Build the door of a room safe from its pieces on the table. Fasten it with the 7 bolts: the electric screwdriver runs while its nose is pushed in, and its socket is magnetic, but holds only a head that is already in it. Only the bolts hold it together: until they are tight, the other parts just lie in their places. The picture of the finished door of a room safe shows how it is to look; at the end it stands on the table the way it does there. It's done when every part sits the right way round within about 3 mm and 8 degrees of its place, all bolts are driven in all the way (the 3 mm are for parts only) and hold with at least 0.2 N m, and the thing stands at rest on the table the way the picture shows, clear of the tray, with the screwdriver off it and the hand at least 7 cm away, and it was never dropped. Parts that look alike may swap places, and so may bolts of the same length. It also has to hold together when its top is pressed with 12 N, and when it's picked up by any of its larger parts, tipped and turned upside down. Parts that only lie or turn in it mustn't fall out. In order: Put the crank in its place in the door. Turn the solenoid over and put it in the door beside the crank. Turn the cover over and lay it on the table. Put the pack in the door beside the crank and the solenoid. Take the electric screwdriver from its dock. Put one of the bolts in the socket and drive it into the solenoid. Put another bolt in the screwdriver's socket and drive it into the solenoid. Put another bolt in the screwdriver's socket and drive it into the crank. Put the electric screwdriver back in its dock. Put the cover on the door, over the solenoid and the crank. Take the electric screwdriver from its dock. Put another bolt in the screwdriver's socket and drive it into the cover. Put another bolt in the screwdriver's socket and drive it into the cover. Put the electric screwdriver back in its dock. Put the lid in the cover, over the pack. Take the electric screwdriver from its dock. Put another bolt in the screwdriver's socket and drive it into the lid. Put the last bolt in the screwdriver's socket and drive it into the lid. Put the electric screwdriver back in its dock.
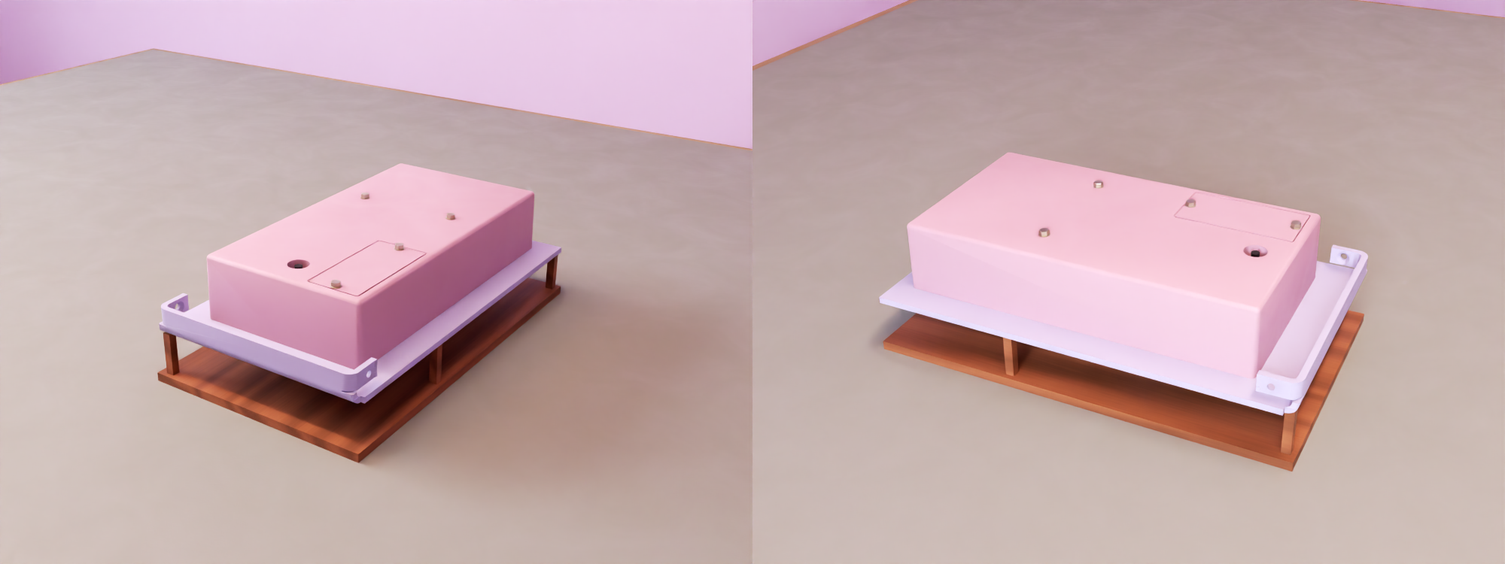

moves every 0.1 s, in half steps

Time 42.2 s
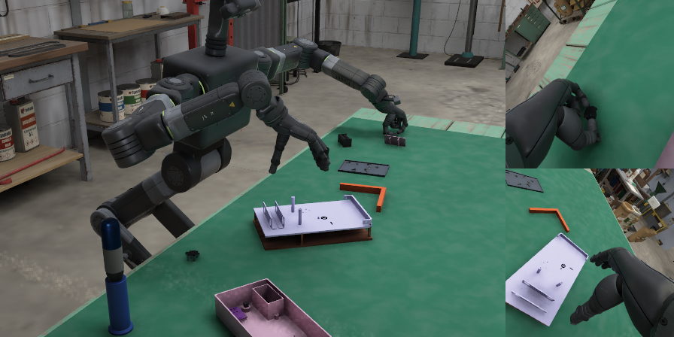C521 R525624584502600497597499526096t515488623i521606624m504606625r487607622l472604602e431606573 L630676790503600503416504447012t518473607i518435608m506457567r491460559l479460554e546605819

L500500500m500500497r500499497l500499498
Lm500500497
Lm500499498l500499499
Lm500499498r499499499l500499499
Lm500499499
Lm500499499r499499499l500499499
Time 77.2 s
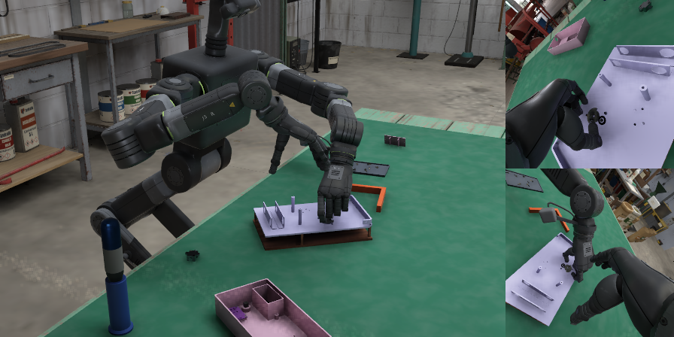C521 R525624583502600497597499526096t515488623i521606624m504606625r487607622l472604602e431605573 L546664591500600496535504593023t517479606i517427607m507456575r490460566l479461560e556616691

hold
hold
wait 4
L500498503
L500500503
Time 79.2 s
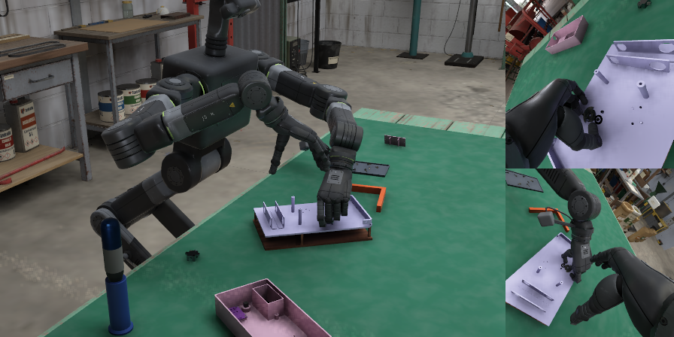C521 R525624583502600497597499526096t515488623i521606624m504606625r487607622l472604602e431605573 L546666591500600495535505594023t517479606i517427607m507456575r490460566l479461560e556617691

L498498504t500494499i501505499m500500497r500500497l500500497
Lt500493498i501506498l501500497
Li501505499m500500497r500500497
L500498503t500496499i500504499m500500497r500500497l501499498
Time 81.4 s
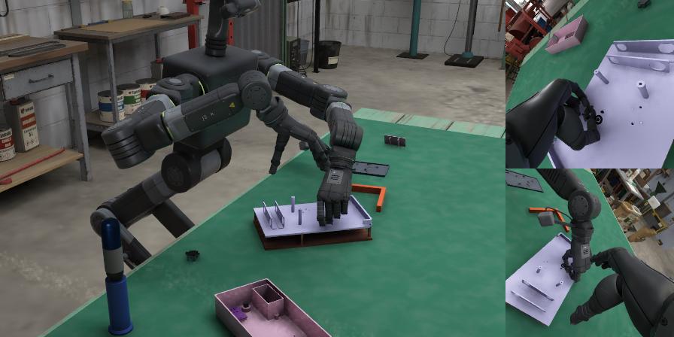C521 R525624583502600497597499526096t515488623i521606624m504606625r487607622l472604602e431605573 L546666591500600495535504594012t517472606i518433607m507455563r490457556l478458551e556617691

hold
hold
L506500506501498499500
hold
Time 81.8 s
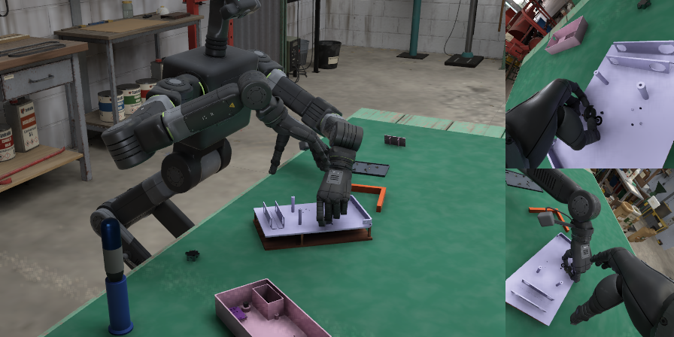C521 R524624583502600497597499526096t515488623i521606624m504606625r487607622l472604602e431606573 L545666591500600495535504593012t517471606i518433607m507455563r490457556l478458551e551627690

hold
Lt500495498
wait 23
L501498504
L501494504
L500490506e506490500
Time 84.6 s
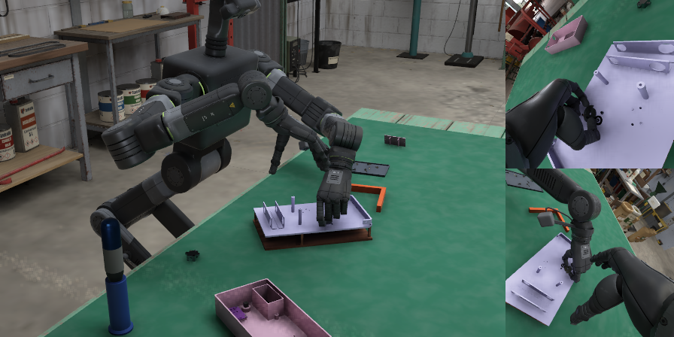C521 R525624583502600497597499526096t515488623i521606624m504606625r487607622l472604602e431606573 L545666591500600496535504594012t517471606i518433607m507455563r490457556l478458551e551627690

L498486510
L495486513e517490509
L493490518499502501500
L491496522499504501500e519498517
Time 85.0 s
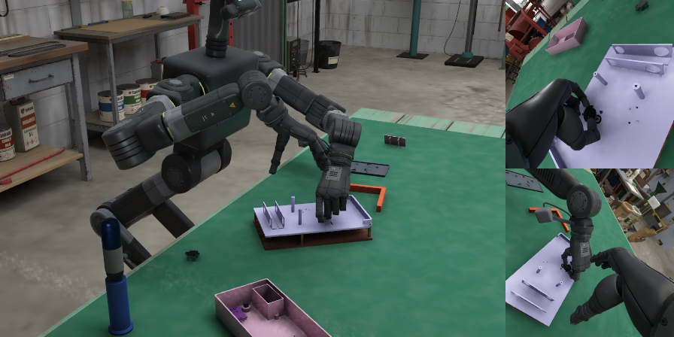C521 R525624584502600497597499526096t515488623i521606624m504606625r487607622l472604602e431606573 L545664593500600496535504593012t517472606i518433607m507455563r490457556l478458551e554626692

L491498522
L495498518e514494512
L497498511
hold
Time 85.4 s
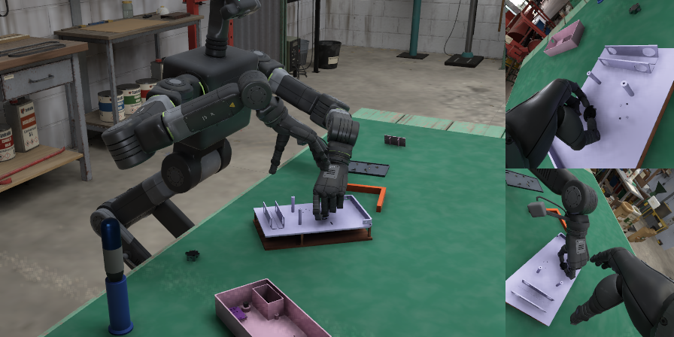C521 R525624584502600497597499526096t515488623i521606624m504606625r487607622l472604602e431606573 L544665596500600495537504593012t517472606i518433607m507455563r490457556l478458551e557626696

hold
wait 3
L499498501
L500500500e499492496
L500504500
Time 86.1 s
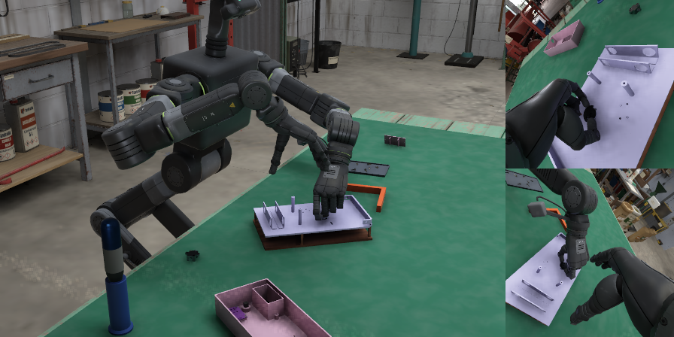C521 R525624583502600497597499526096t515488623i521606624m504606625r487607622l472604602e431606573 L544665596500600495537505593012t517472606i518433607m507455563r490457556l478458551e557625695

L503504500e500488497
L501504501
hold
hold
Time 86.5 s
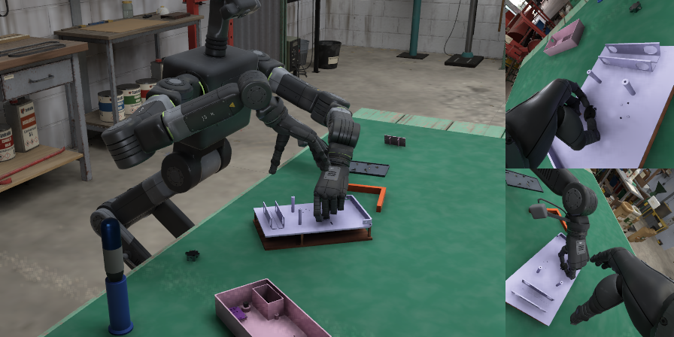C521 R525624583502600497597499526096t515488623i521606624m504606625r487607622l472604602e431605573 L544665595500600495537505593012t517472606i518434607m507455563r490457556l478458551e558624695

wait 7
L501500504
hold
L503500503
L501500504
hold
L500500506
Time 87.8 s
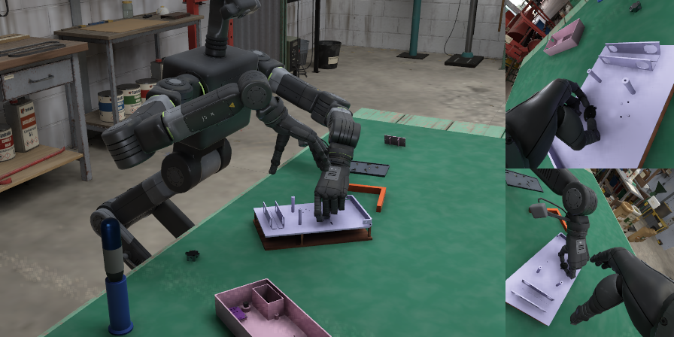C521 R525624583502600497597499526096t515488623i521606624m504606625r487607622l472604602e431606573 L545666596500600495537505593012t517472606i518434607m507455563r490457556l478458551e558624696

L497500506
L496500504
hold
L496498501
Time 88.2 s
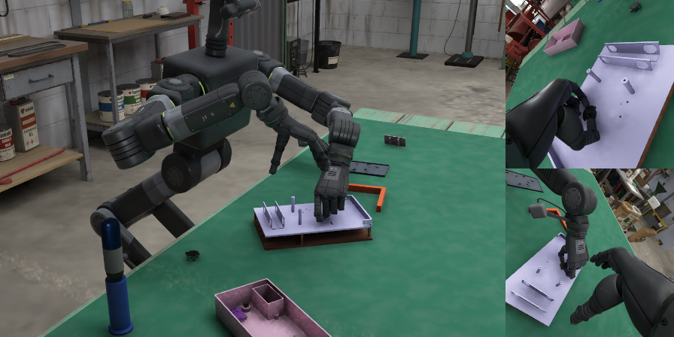C521 R525624583502600497597499526096t515488623i521606624m504606625r487607622l472604602e431606573 L545666596500600495537505593012t516472606i518434607m507455563r490457556l478458551e558624696

L497498500
hold
L499498499
L500498500
